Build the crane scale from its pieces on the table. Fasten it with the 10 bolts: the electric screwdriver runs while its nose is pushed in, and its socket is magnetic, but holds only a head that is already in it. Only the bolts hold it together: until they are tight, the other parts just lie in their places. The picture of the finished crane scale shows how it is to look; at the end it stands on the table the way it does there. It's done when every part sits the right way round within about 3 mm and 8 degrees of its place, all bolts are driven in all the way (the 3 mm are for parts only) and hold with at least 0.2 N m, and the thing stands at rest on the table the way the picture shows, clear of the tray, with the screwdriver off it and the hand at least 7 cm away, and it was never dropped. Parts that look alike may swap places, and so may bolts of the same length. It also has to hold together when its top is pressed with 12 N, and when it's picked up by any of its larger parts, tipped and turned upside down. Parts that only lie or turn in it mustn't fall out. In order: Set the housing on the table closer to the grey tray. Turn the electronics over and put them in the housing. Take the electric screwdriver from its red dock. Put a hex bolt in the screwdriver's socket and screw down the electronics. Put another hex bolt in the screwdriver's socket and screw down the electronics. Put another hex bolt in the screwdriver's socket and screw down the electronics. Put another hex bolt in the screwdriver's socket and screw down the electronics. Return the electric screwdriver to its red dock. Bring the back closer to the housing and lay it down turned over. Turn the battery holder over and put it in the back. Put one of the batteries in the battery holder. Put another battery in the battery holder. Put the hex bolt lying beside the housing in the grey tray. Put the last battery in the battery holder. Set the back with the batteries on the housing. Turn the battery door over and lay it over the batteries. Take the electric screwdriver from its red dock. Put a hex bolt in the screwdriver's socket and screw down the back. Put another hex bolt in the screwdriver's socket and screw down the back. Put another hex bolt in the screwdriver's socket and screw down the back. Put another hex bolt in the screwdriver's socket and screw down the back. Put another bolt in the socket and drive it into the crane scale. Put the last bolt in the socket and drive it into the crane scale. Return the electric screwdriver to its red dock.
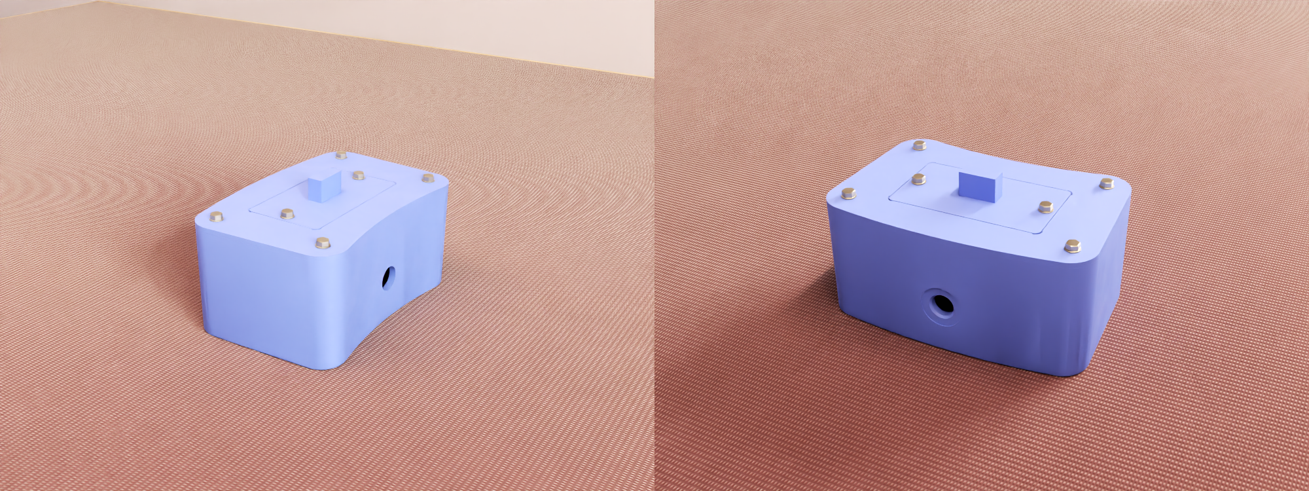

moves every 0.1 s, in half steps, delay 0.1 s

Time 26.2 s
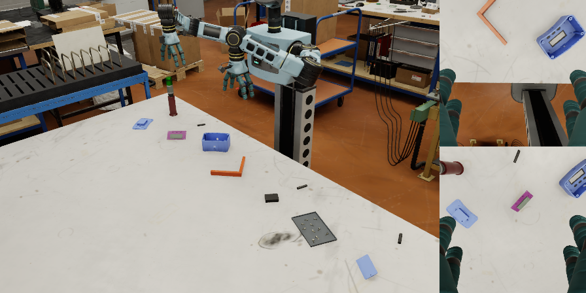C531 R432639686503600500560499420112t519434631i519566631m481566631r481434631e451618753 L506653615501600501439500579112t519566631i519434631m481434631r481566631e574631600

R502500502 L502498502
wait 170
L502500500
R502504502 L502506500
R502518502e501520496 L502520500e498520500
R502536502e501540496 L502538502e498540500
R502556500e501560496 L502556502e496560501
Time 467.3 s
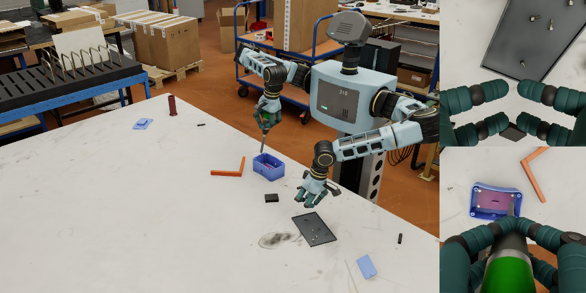C531 R531675584487599510427484567000t521497625i519508628m481507627r481487630e518627649 L561720509484598508434495425006t519511609i519489609m481489609r481511609e642641500

R471462523 L504520436505374483500
R488480512 L503516433503374484500
L504518438501376486500e471514503
L503518442498384487500
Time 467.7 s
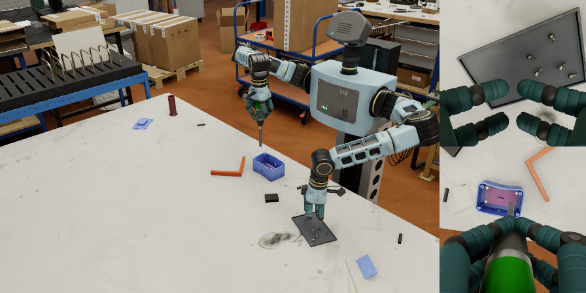C531 R526669587499600501426498567000t521497625i519508628m481507627r481487630e516629660 L562723498491600502498502400006t519511609i519489609m481489609r481511609e639643500

L504526456498410491500
L506532471497440493500
L505538485
L505540493498486498500
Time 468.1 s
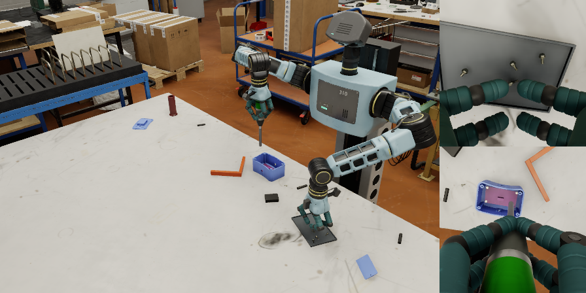C531 R526669587499600502426498567000t521497625i519508628m481507627r481487630e516630660 L562727491496600499543501410006t519511609i519489609m481489609r481511609e635646500

L504530499
hold
hold
hold
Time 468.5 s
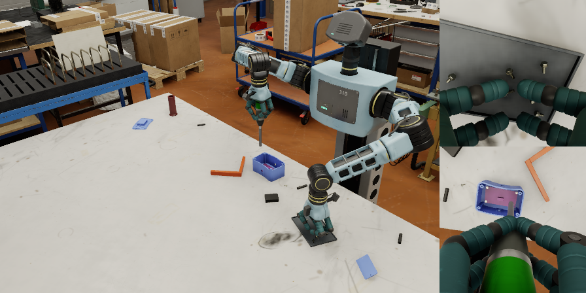C531 R526669587499600502426498567000t521497625i519508628m481507627r481487630e516630660 L563732490497600498548500412006t519511609i519489609m481489609r481511609e634648500

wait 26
L502500502
L502504502
L503508505
L503510505500500502500
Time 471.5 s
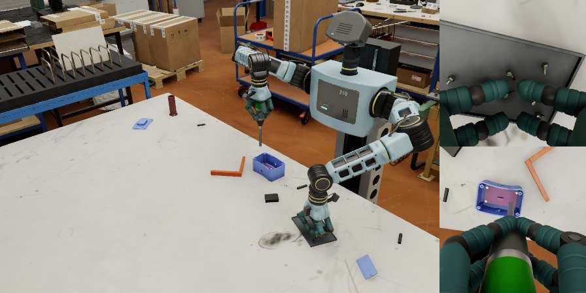C531 R526669587499600502426498567000t521497625i519508628m481507627r481487630e516630660 L563733490497600498548500412006t519511609i519489609m481489609r481511609e634648500

L503512505
L504510503
L502510500
L504508501
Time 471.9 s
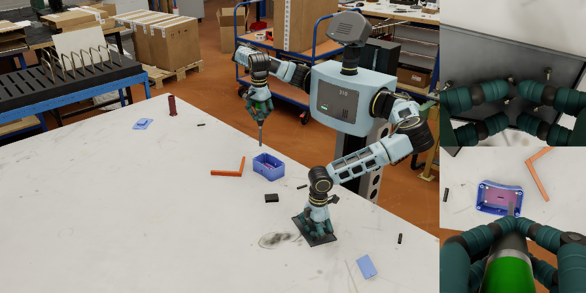C531 R526669587499600502426498567000t521497625i519508628m481507627r481487630e516630660 L563734491496600498548500412006t519511609i519489609m481489609r481511609e634649500

L504506501
hold
L502502502
hold
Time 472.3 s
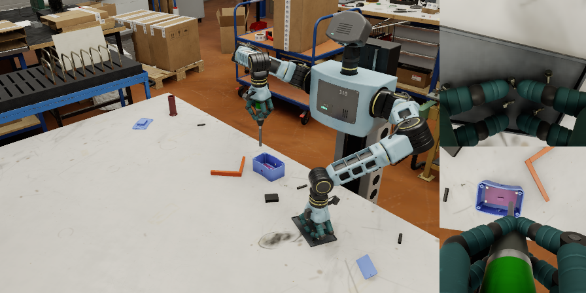C531 R526669587499600502426498567000t521497625i519508628m481507627r481487630e516630660 L563736490496600498548500412006t519511609i519489608m481489609r481511609e634649500

Li500499501
Lt500501501
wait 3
Lt500501502i500499502
hold
Lt500496501i500504501m500505500r500495500
Lt500495500i500505500
Lt500495500m500505500r500495500
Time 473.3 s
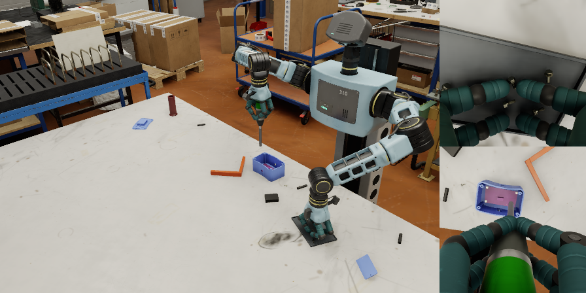C531 R526669588499600502426498567000t521497625i519508628m481507627r481487630e516630660 L563735490496600498548500412002t519509609i519491609m481491609r481509609e634649500

Lt500499500i500501500m500501500r500499500
Lt500499499i500502499m500503498r500497498
Lt500498499i500503498r500496497
hold
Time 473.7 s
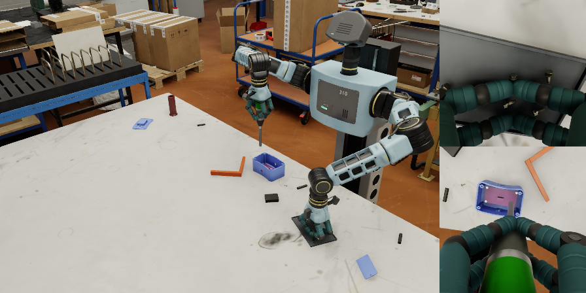C531 R526669587499600502426498567000t521497625i519508628m481507627r481487630e516630660 L563736490496600498548500412000t519506608i519493608m481493609r481507609e634649500

Lm500503498r500497498
Li500502500
Li500503499m500504498r500496498
hold
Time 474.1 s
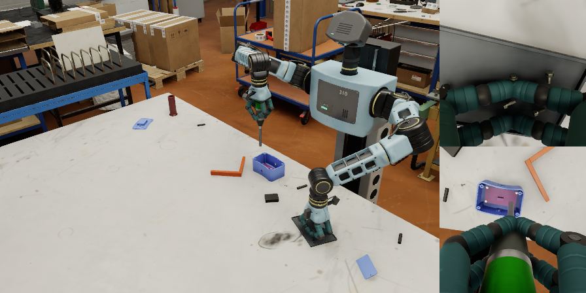C531 R526669587499600502426498567000t521497625i519508628m481507627r481487630e516630660 L563736490496600498548500412000t519505608i519495608m481494608r481506609e634649500

hold
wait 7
L502492500
L502480500
L502468500t500498499i500503498m500504497r500496497
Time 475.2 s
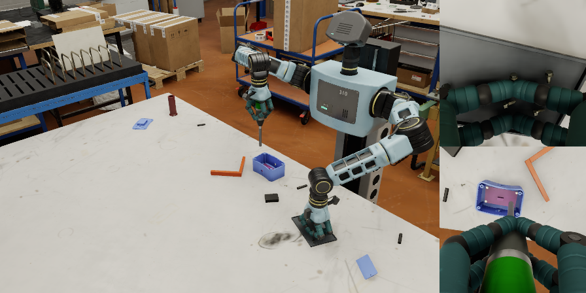C531 R526669587499600502426498567000t521497625i519508628m481507627r481487630e516630660 L563735490496600498548500412000t519505608i519495608m481494609r481506609e634649500

L500462502i500504498m500505497r500495497
L500470502t500497498i500504497m500506496r500494496
Li500505497
Lt500496497i500505496m500507495r500493495
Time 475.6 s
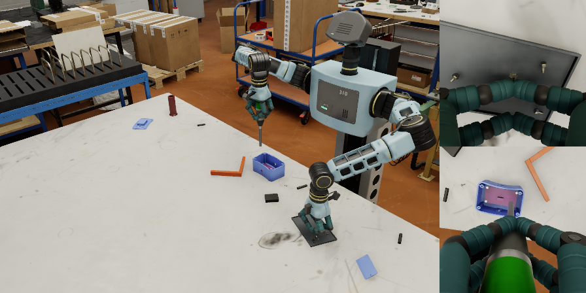C531 R526669587499600502426498567000t521497625i519508628m481507627r481487630e516630660 L563731490496600498548500412000t519505608i519495608m481494609r481506609e635647500

Li500506496
L502498502t500495497i500507495m500508494r500492494
hold
Lt500495496i500508494m500509493r500491493
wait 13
L502498502500502500500
L501494504500512500500
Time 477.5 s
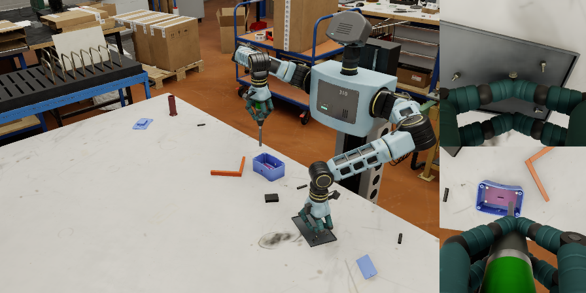C531 R526669587499600502426498567000t521497625i519508628m481507627r481487630e516630660 L563730490496600498548500412000t519505608i519495608m481495608r481505609e635647500

L501488506500528500500
L498486510498552502500
L497486514495574503500
L497488516495590503500
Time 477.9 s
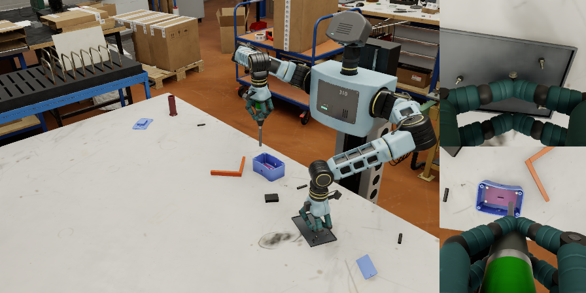C531 R526669587499600502426498567000t521497625i519508628m481507627r481487630e516630660 L563729491496600498536500407000t519505608i519495608m481495608r481505609e636647500

L499490518495600503500
L499494518495602503500
L499494516495604505500
L501496516493602505500
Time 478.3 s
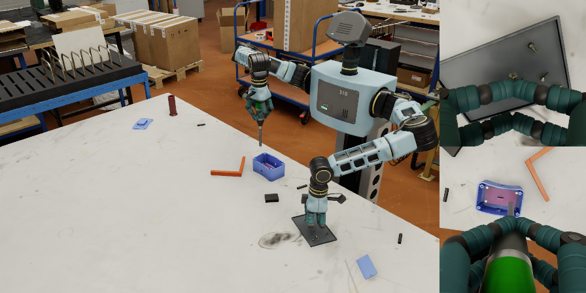C531 R526669587499600502426498567000t521497625i519508628m481507627r481487630e516630660 L562727493493600498485497401000t519505608i519495608m481495608r481505609e637647500

L501494516493602505500e509500498
L499494518491602504500
L499494518491604504500
L498494520489604504500
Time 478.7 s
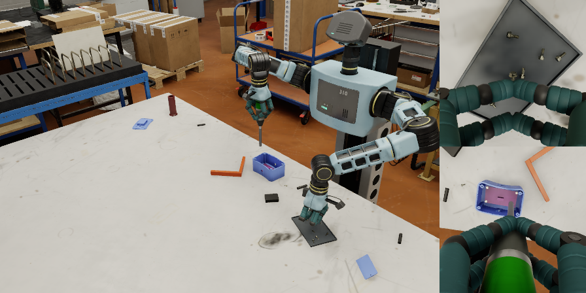C531 R526669587499600502426498567000t521497625i519508628m481507627r481487630e516629660 L562727496490600500434493425000t519505608i519495608m481495608r481505609e639648499

L498492520489604504500
L498492520489602504500
L499494518489602504500
L499494518487602504500e504498501
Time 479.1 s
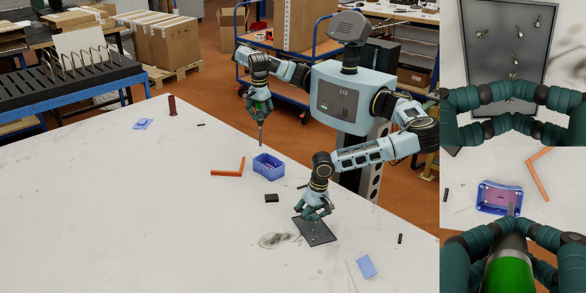C531 R526669587499600502426498567000t521497625i519508628m481507627r481487630e516629660 L561726499488599500404488474000t519505608i519495608m481495608r481505609e641648499

L499494518485602505500
L501492518485602505500
L501492516485602505500
L501494516485602505500
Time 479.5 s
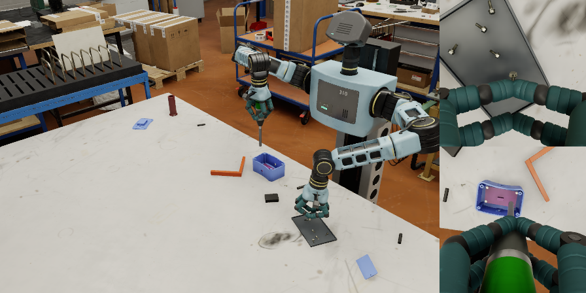C531 R526669587499600502426498568000t521497625i519508628m481507627r481487630e516630660 L560725502486599500406487531000t519505608i519495608m481495608r481505609e642648499

L499494516483602505500
L499494518483602505500e500498500
L499494518481602504500
L499494518481600502500
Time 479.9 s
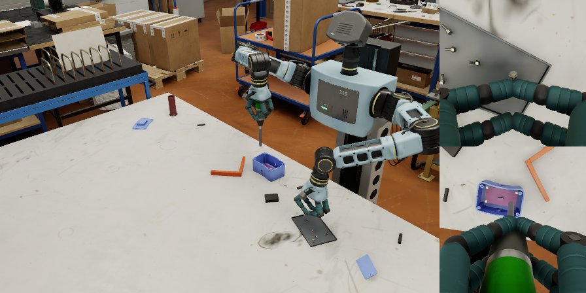C531 R526669587499600502426498567000t521497625i519508628m481507627r481487630e516630660 L560724504483599500438490578000t519505608i519495608m481495608r481505609e644649499

L499494516481596504500
L498492522488578510500
L496490530495558517500
L495488538502540523500
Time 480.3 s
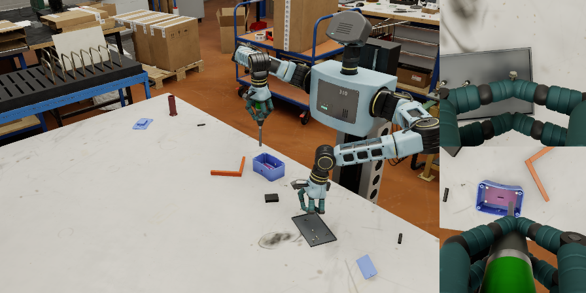C531 R526669587499600502426498567000t521497625i519508628m481507627r481487630e516629660 L560723507481598499486498599000t519505608i519495608m481495608r481505609e645649498

L494486544507532526500t500495496
L495486548509528528500
L497486548511526529500
L497484548511526529500
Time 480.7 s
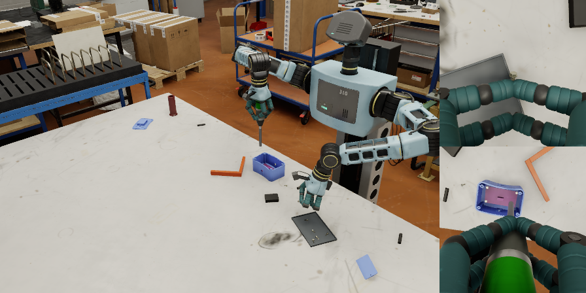C531 R526669587499600502426498567000t521497625i519508628m481507627r481487630e516629660 L558722514468595507508496600000t519505608i519495608m481495608r481505609e650651498

L495484548511526529500
L493484548511528529500
L492486549511528529500
L493484548511528529500
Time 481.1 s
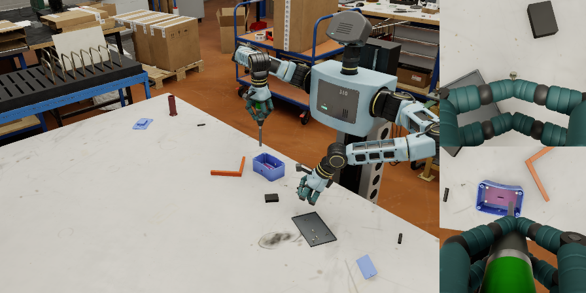C531 R526669587499600502426498567000t521497625i519508628m481507627r481487630e516629660 L557719521456588517523493597000t519505608i519495608m481495608r481505609e655653498

L495486548511526529500e518510501
L495486546511526529500
L495486546511526529500
L493486546511528529500
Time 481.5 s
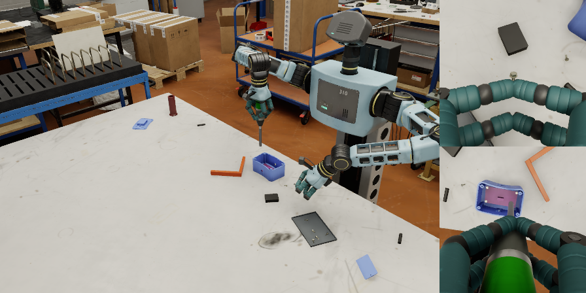C531 R526669587499600502426498567000t521497625i519508628m481507627r481487630e516629660 L556717528448580528537492592000t519505608i519496608m481495608r481505609e659655498

L491486545511528529500
R506496489496500497500 L489486545511528529500
R511494474493500493500 L491486545511526529500
R519490455492500490500 L487486544510526531500
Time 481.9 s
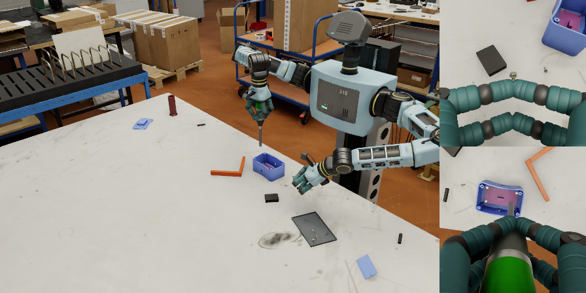C531 R527669587499600501426498568000t521497625i519508628m481507627r481487630e516629660 L554714536441568543554494584000t519505608i519496608m481495608r481505609e660658498

R525488444490500488500 L483486544512524531500
R526488438488500488500 L477490544515520529500
R526492438486500487500 L469492547517512528500
R525492436486500487500e506500458 L462496548519504526500
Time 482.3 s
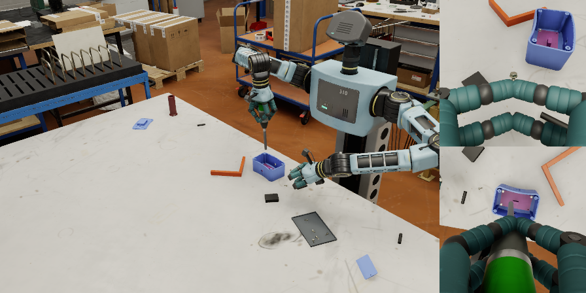C531 R529668580504600497426505567000t521498625i519508628m481507627r481487630e516629654 L552712543438557554564498577000t519504608i519496608m481495608r481505609e659663498

R524492437486502487500 L458500549522500525500
R524490439486502489500 L458502547522500525500
R523490443488500489500 L459502543520500522500e473576515
R518492459491500492500 L470502531515498517500
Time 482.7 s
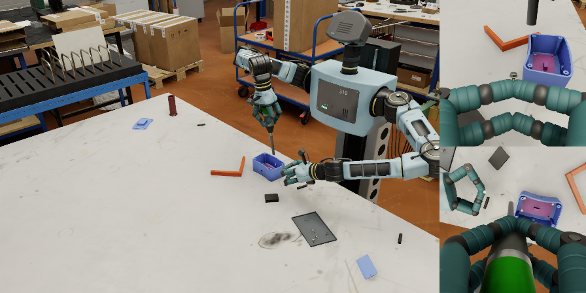C531 R534667568512599490427516567000t521498625i519508628m481507627r481487630e517629647 L545712551432540562567499574000t519504608i519496608m481495608r481505609e654672499

Rt497511493 L484500519t500497498i500506495m500507495r500493495
Lt500499499i500502498m500504497r500496497
Lm500504498r500496498
R502496502498500500500
